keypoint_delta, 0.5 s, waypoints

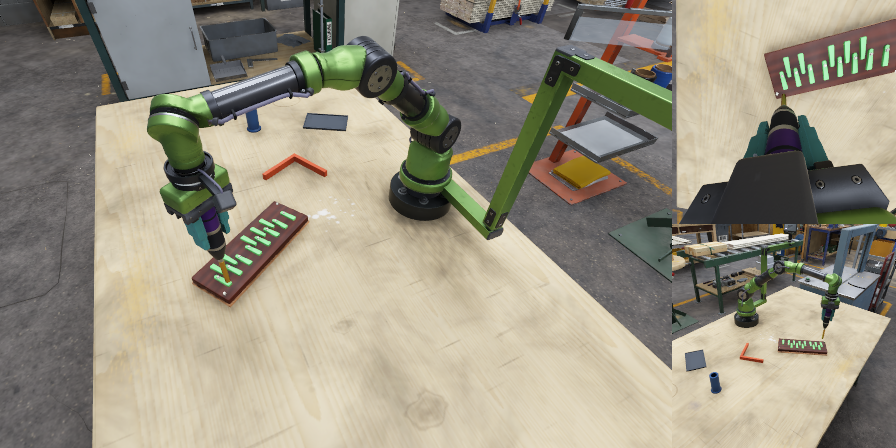R -213 473 434, -1 100 0, 56 1 83, 37. Camera 1430, 1 72 70, 100 -1 0

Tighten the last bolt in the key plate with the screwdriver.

R493512490505499508493499491
